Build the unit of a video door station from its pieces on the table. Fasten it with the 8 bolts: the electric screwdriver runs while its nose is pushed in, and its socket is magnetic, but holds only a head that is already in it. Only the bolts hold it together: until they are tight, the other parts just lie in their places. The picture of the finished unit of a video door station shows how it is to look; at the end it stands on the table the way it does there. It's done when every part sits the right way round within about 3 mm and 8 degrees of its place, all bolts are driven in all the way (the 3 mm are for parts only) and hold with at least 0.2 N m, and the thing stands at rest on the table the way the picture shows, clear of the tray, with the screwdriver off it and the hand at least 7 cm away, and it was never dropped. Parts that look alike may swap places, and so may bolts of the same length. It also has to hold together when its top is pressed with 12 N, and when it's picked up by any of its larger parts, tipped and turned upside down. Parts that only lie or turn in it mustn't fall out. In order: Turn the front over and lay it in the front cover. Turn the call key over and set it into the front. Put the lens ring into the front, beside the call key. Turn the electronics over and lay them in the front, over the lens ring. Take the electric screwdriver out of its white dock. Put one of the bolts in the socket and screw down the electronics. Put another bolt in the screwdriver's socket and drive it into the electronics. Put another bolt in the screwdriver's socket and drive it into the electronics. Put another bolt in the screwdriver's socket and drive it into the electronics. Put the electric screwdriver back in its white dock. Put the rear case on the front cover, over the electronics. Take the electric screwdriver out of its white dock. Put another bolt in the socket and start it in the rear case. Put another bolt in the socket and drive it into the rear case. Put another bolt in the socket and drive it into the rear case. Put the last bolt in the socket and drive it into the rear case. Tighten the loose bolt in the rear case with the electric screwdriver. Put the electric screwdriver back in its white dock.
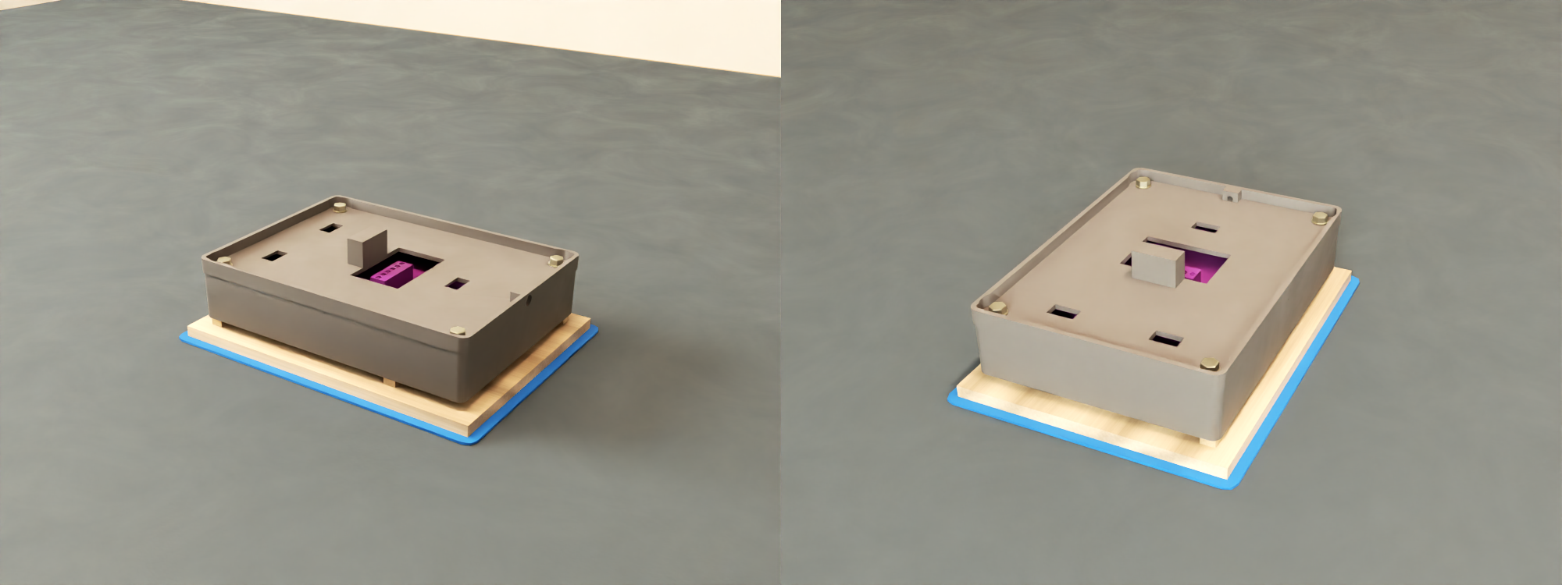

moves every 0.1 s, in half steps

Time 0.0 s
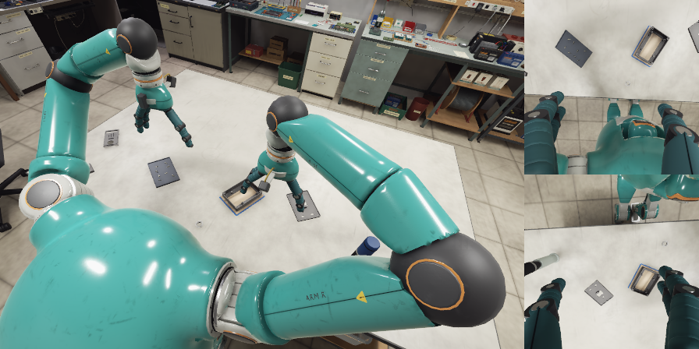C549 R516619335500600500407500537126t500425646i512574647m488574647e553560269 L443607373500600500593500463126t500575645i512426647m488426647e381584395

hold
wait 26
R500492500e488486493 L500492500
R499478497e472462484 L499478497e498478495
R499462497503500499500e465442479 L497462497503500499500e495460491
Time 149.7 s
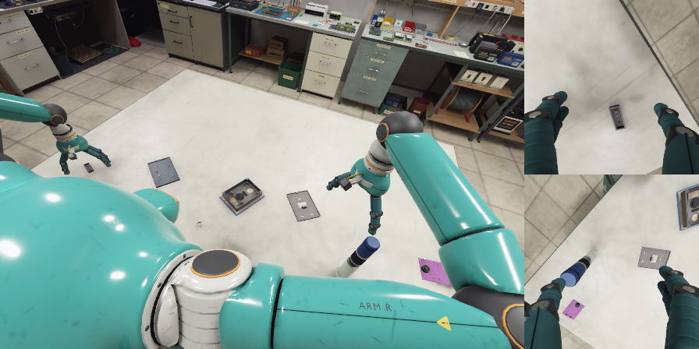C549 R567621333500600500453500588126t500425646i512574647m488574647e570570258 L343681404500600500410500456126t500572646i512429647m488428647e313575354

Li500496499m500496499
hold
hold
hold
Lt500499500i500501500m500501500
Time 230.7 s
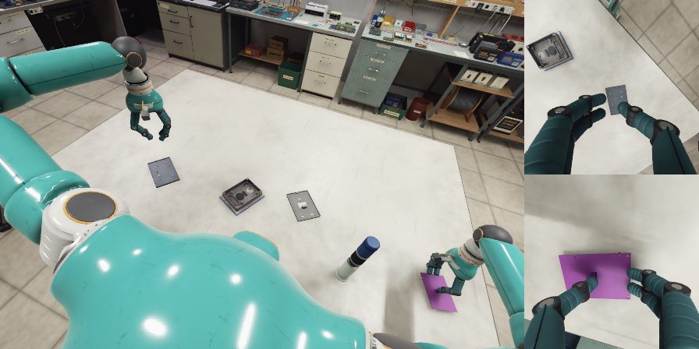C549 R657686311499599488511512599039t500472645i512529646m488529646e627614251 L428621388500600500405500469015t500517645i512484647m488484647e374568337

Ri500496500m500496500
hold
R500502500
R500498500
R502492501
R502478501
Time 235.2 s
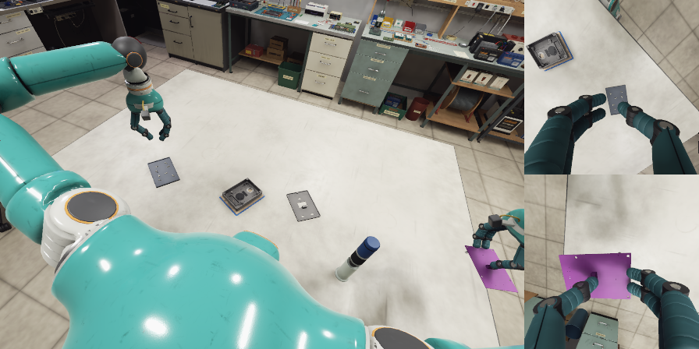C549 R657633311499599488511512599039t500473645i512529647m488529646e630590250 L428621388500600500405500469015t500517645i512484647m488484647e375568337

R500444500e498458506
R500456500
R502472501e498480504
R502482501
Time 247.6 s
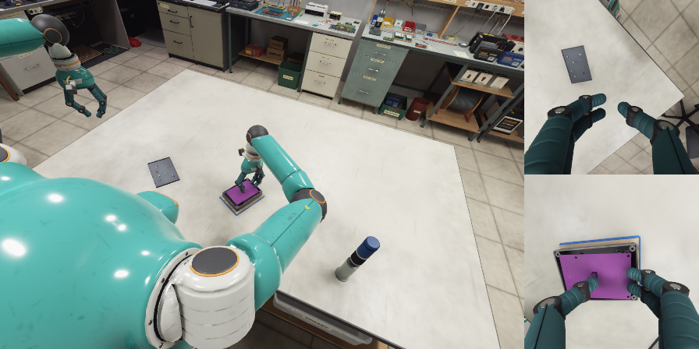C549 R501681392491599492577512563039t500473645i512529647m488529646e539622330 L371621411500600500405500469015t500517645i512484647m488484647e318568359

R500510500501502498500
R499506502501496498500
R497504501503492499500
R497502501503492499500
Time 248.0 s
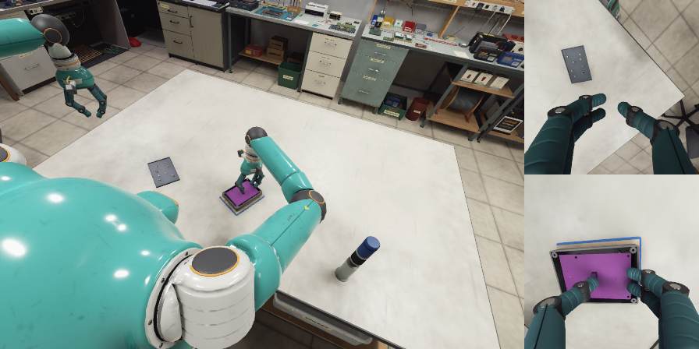C549 R500683392492599493575510566039t500473645i512529647m488529646e539623330 L371621411500600500405500469015t500517645i512484647m488484647e318568359

hold
R500500500500498500500
R500500500
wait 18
R500502500
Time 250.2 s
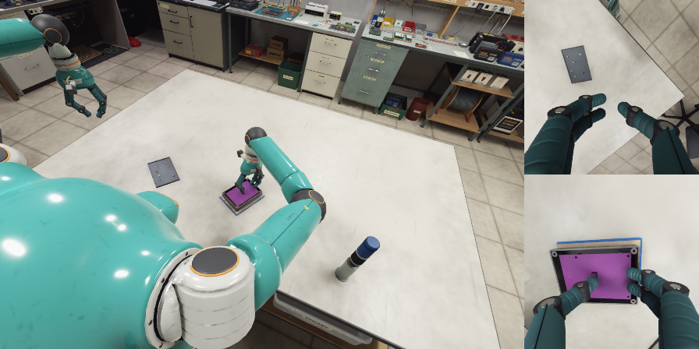C549 R500682392493599493574510567039t500473645i512529647m488529646e539623330 L371621411500600500405500469015t500517645i512484647m488484647e318568359

R500502500503498499500
R501502498
R501502498
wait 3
R498502499
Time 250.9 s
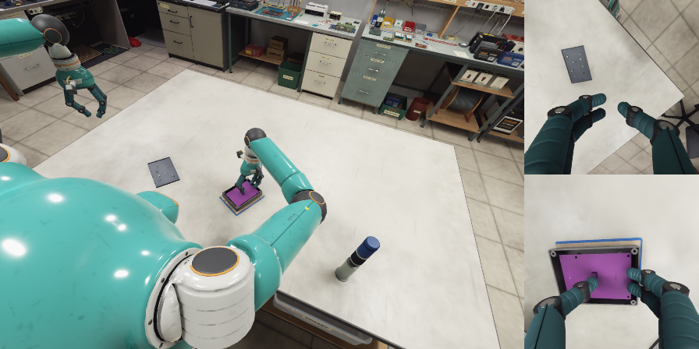C549 R500683392493600494573509568039t500473645i512529647m488529646e539623329 L371621411500600500405500469015t500517645i512484647m488484647e318568359

hold
R498500499
hold
R499500497
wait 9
R500502500
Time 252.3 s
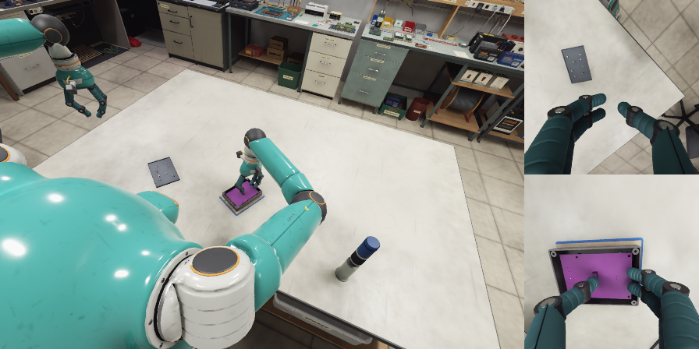C549 R500683392493600494573509568039t500474645i512529647m488530646e539623329 L371621411500600500405500469015t500517645i512484647m488484647e318568359

R500502500497500501500
hold
Rt500503499i500497499m500497499
Rt500498500i500499500m500499500
Rt500495500i500502500m500501500
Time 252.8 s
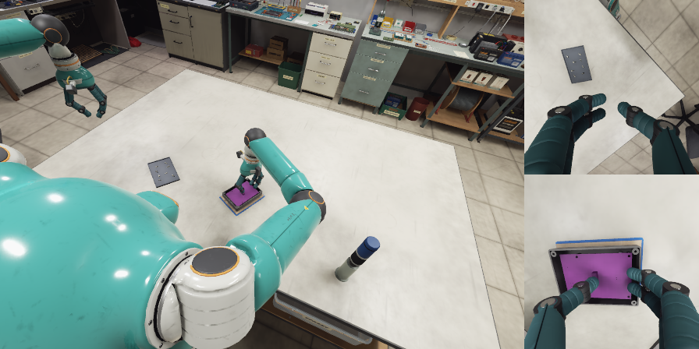C549 R500683392493600493573510567039t500473645i512529647m488530646e539623330 L371621411500600500405500469015t500517645i512484647m488484647e318568359

Rt500494500
Rt500496501i500502500
Ri500502500
hold
Rm500501501
Ri500502500
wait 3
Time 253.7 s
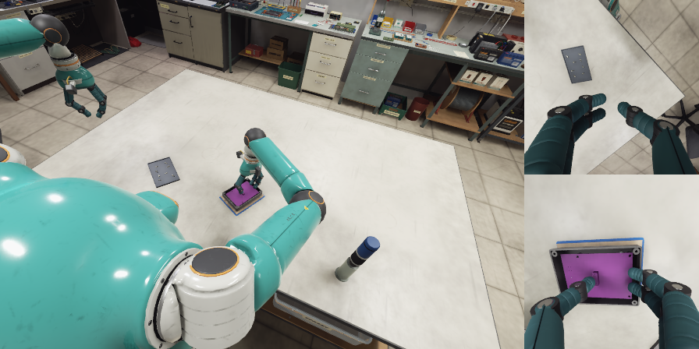C549 R500683392493600493573510568045t500468646i512531646m488531647e539623330 L371621411500600500405500469015t500517645i512484647m488484647e318568359

R502498501
R502492501
R502476501m500501500
R500464500i500500501
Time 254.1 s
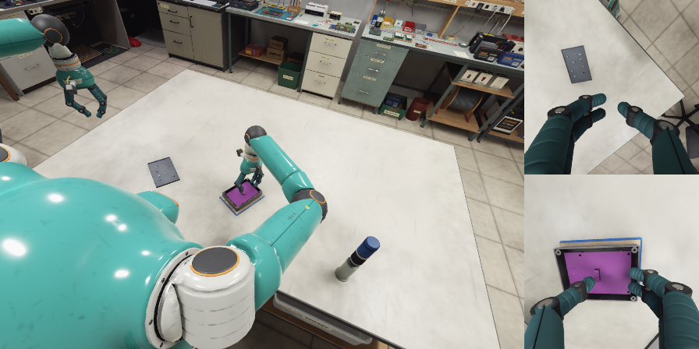C549 R500680392493600493573510568046t500468646i512532646m488531647e539622330 L371621411500600500405500469015t500517645i512484647m488484647e318568359

R500464500i500499500m500500499
R500474500
R500484500
hold
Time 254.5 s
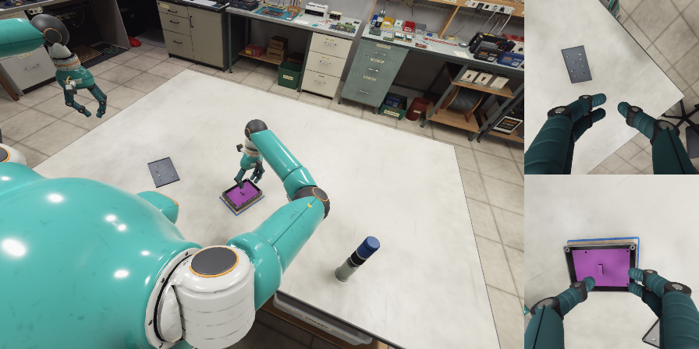C549 R500675392493599493573510567046t500468646i512531646m488531646e540620330 L371621411500600500405500469015t500517645i512484647m488484647e318568359

hold
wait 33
Rt500497499i500503500m500502500
R507494494502498501500m500503500
R514488486502494501500t500498500
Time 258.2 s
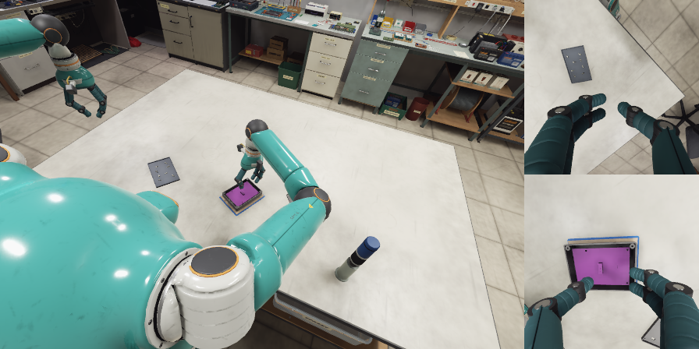C549 R501674391493600494572510568050t500466645i512533646m488533646e541620330 L371621411500600500405500469015t500517645i512484647m488484647e318568359

R528478475502488501500t500496500i500505500m500505500
R540468462503484499500t500497500i500503500m500503500e546478467
R551458452503478499500t500493500i500506500m500506500
R560452445502474501500t500497500i500503500m500503500
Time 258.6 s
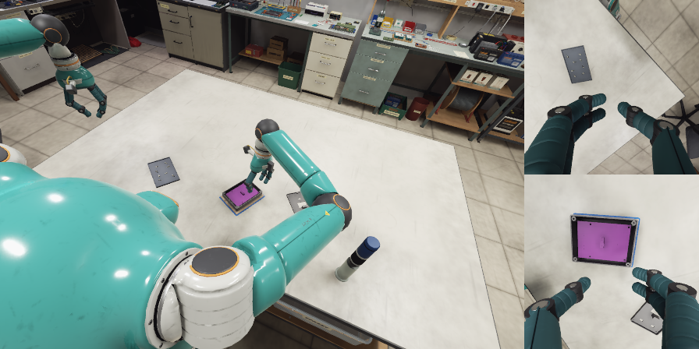C549 R511666382494600495562508578060t500461645i512538646m488538646e550616323 L371621411500600500405500469015t500517645i512484647m488484647e318568359

R563452442502474501500t500493500i500507500m500507500
R563452442502472501500t500498500i500503500m500503500
R564454440500472500500t500492500i500508500m500508500
R565456438501472498500t500498500i500502500m500502500
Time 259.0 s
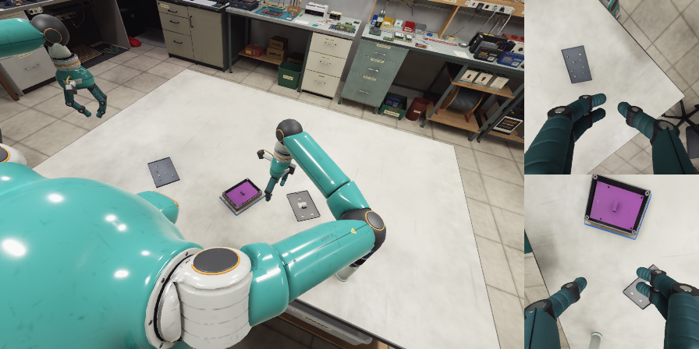C549 R525656369495600496544506589072t500455645i512544647m488544646e562609309 L371621411500600500405500469015t500517645i512484647m488484647e318568359

R565458438503472499500t500493500i500508500m500508500
R567460439503472499500t500495500
R567460439502472501500i500505500m500505500
R565460438500472500500
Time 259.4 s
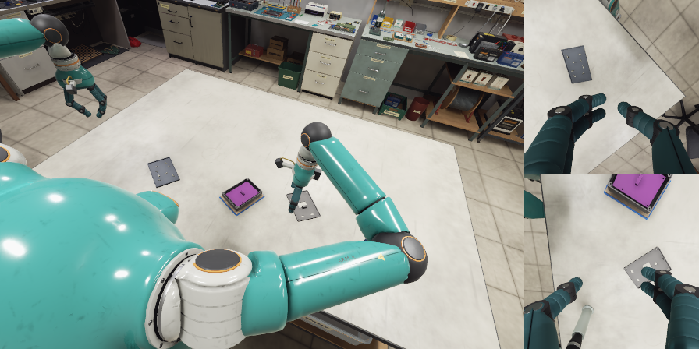C549 R539647356496600497524504597083t500450645i512550647m488550646e570601292 L371621411500600500405500469015t500517645i512484647m488484647e318568359

R563458437501472498500
R566458436503472499500
R567458437503472499500
R567458439501472498500
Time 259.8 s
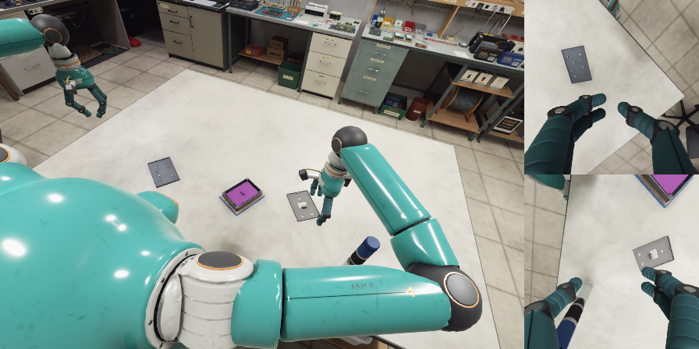C549 R554638342498600499503501600083t500449645i512550647m488550646e574590273 L371621411500600500405500469015t500517645i512484647m488484647e318568359

R566458441500472500500
R566460441500472500500
R567462439501470498500
R566464436503470499500
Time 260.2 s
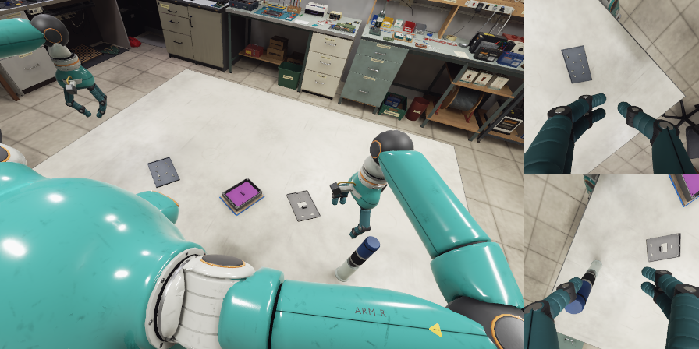C549 R568629329498600499481501598083t500449645i512550647m488550646e570575257 L371621411500600500405500469015t500517645i512484647m488484647e318568359

R563468437503472499500
R561474441502474496500
R551492452501478498500e467448471
R539510464500484500500
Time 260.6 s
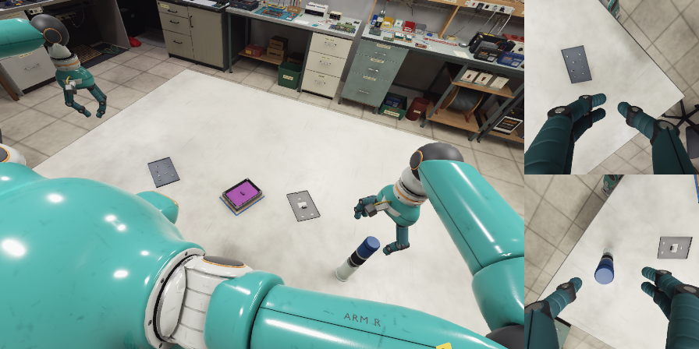C549 R580626317499600500464500593083t500449645i512550647m488550646e561557246 L371621411500600500405500469015t500517645i512484647m488484647e318568359

R523532481500490500500
R510550491
R502562496501498498500
R500564500
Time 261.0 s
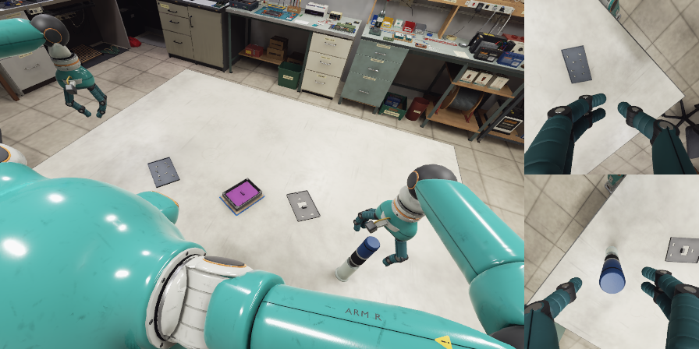C549 R582637315500600500461500592083t500449645i512550647m488550646e561557246 L371621411500600500405500469015t500517645i512484647m488484647e318568359

R500558500
R500552500
R500540500
R500526500
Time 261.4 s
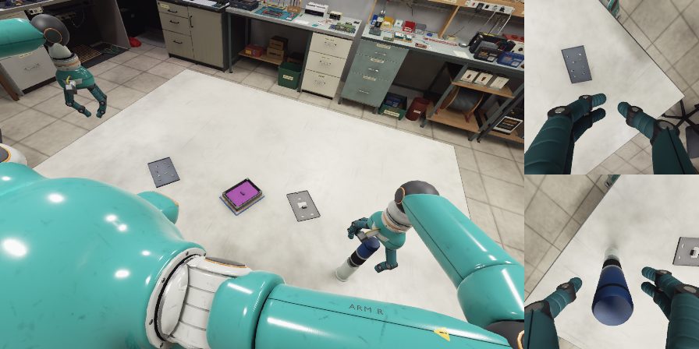C549 R582647315500600500461500592083t500449645i512550647m488550646e564562247 L371621411500600500405500469015t500517645i512484647m488484647e318568359

R498512499
hold
hold
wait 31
R500504500t500507500i500493500m500493500
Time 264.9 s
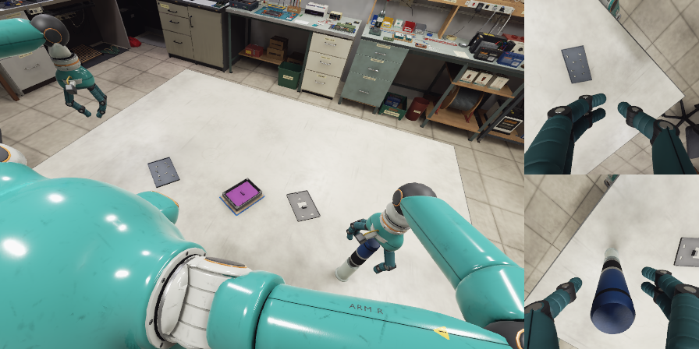C549 R582648315500600501461500592083t500449645i512550647m488550646e564562248 L371621411500600500405500469015t500517645i512484647m488484647e318568359

R500510500i500489500m500489500
R500520500501500503500t500512500i500488500m500487500
R501530498503500503500i500488500m500488500
R501534498504500502500t500506500i500489500m500490500
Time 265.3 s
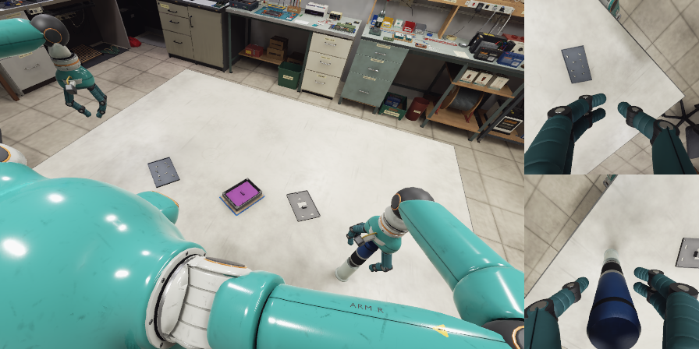C549 R582652315499600502461498592059t500460645i512537647m488537646e565564248 L371621411500600500405500469015t500517645i512484647m488484647e318568359

R501530498t500504500i500495500m500495500
R500520500502500501500t500505500i500496500m500496500
R500512500t500505500
R500508500t500505500
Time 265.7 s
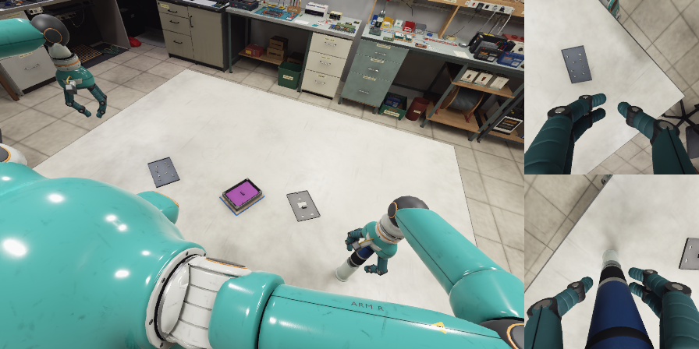C549 R582657315498600503461497592048t500466645i512531647m488531646e566565248 L371621411500600500405500469015t500517645i512484647m488484647e318568359

Rt500504499i500496499m500496499
Rt500510498i500491499m500491499
Rt500502500i500498500m500498500
Rt500503500i500498500m500499500
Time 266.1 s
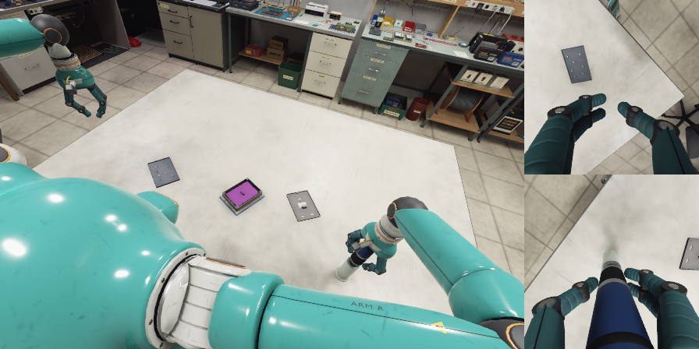C549 R582657315498600503461497592035t500473645i512525647m488525646e566565249 L371621411500600500405500469015t500517645i512484647m488484647e318568359

Rt500500501i500499501m500499501
Rt500503500i500497500m500498500
Rt500510497i500491498m500491498
Rt500518494i500485496m500486496
Rt500501500i500498499m500499500
Rt500512497i500489497m500491498
Rt500524490i500480493m500481494
Rt500531485i500475490m500476491
Ri500475490
Rt500531485i500474490m500475490
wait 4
Lm500499500
Lt500509504i500490503m500490503
Lt500526506i500471505m500471505
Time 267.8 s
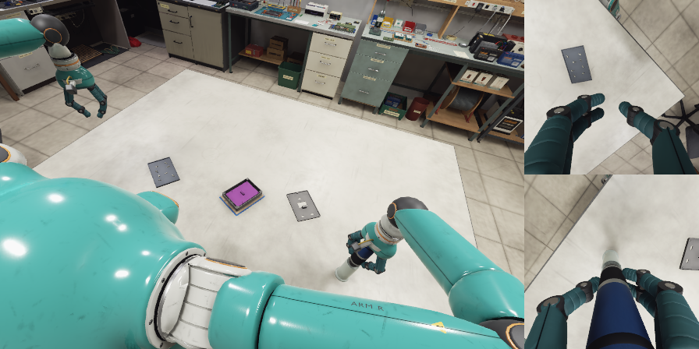C549 R582657315498600503461497592027t500478644i512522646m488522646e566565249 L371621411500600500405500469026t500522648i512479649m488479649e318568359

Lt500543503i500455502m500458502
Lt500546497i500456498m500457498
Lt500532495i500468495m500467495
Lt500518495
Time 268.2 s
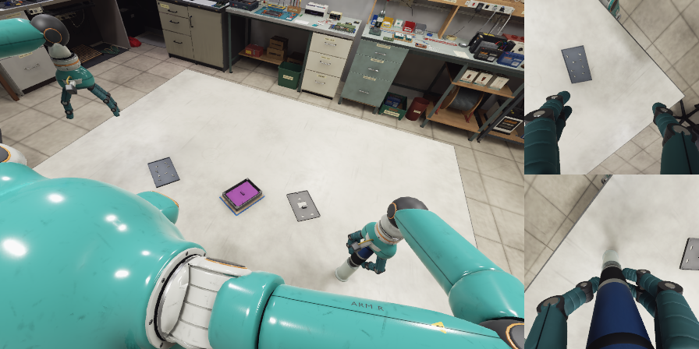C549 R582657315498600503461497592027t500478644i512522646m488522646e566565249 L371621411500600500405500469123t500571647i512431649m488431648e318568359

hold
hold
hold
hold
hold
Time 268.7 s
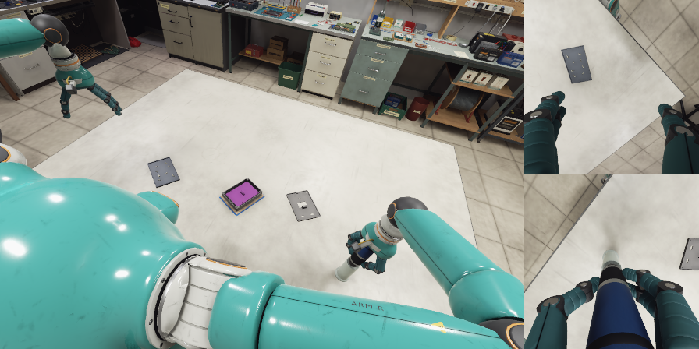C549 R582657315498600503461497592027t500478644i512522646m488522646e566565249 L371621411500600500405500469126t500576645i512427647m488426647e318568359

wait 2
R500500500 Lt500498500i500501499m500501499
R500494500 L506506502500498500500t500489500i500509499m500510499
R500486500 L512514503500496500500t500488500i500511500m500511500
R500470500 L522528505500494500500t500489500i500511500m500511500
R499452502 L534542508500490500500t500492500i500511500m500512500
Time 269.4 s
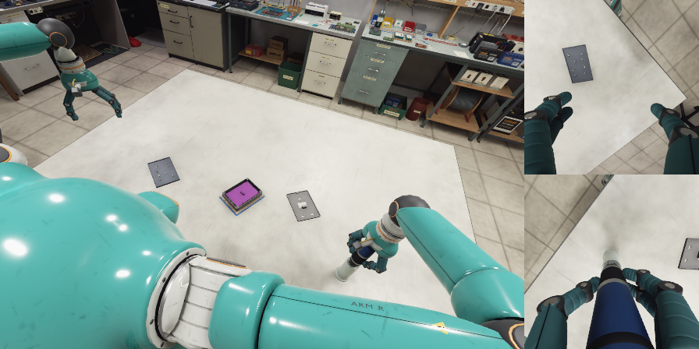C549 R582654315498600503461497592027t500478644i512522646m488522646e565564248 L374624412500600500406500466108t500563646i512438647m488438647e319570362

R499442502 L544556510500488500500t500494500i500511500m500512500
R500438500 L552566511500486500500t500494500i500511500m500511500
R500434500 L557572513500484500500t500494499i500511499m500512498
R500432500 L557572513500482500500t500493500i500511496m500512494
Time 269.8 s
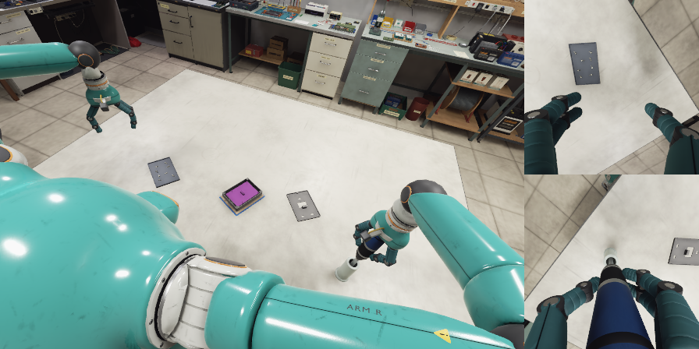C549 R582641315498600503461497592027t500478644i512522646m488522646e562558246 L385638414499600500410499457086t500555646i512451647m488452646e325577371

R491438505 L557572513501482498500t500492500i500512491m500513489
R481446514501498503500 L557572513503484499500t500491499i500513485m500512486
R466458529502496505500 L556572511500484500500t500491496i500511488m500511490
R451470545501494507500 L553568509500484500500t500491492i500510493m500510495e543538533
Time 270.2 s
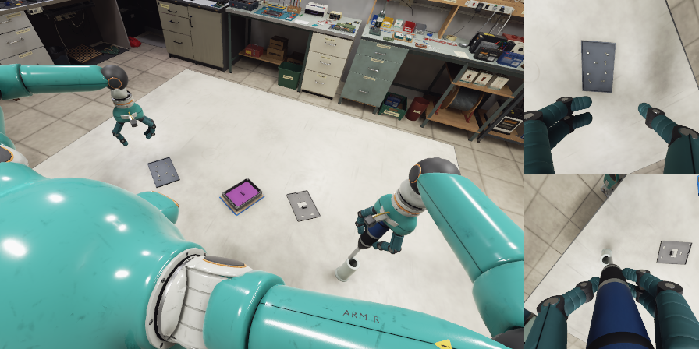C549 R578630318497600504459495591027t500478644i512522646m488522646e561556245 L397653417499600500416499445058t500545644i512469633m488469632e333588380

R435480557503494508500 L544560510501488498500t500491489i500510498m500509499
R425484564504492510500 L534550508503492499500t500488487i500512499m500513499
R423488565504492510500 L520538504500494500500t500490492i500513500m500513500
R423488565505492509500 L512522503500496500500t500492496i500512500m500511500
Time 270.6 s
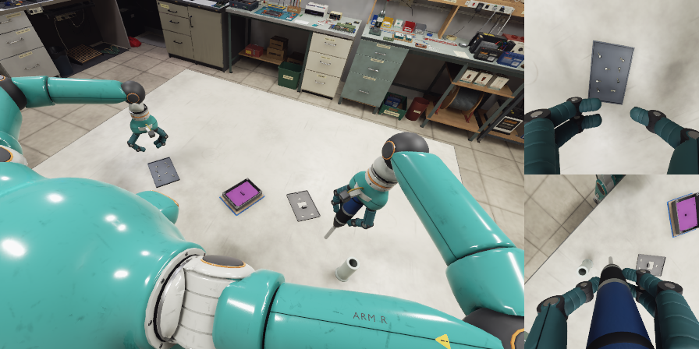C549 R563627332490599506455490589027t500478644i512522646m488522646e569570253 L405665419499600500421499439031t500531630i512481631m488483631e340594385

R423490565505492509500 L504510502t500495499i500505500m500505500
R420490566506490511500 Lt500495500i500505500m500504500
R419488568506490511500e513550583 Lt500490500
R421488569507492509500 Lt500486500i500502500
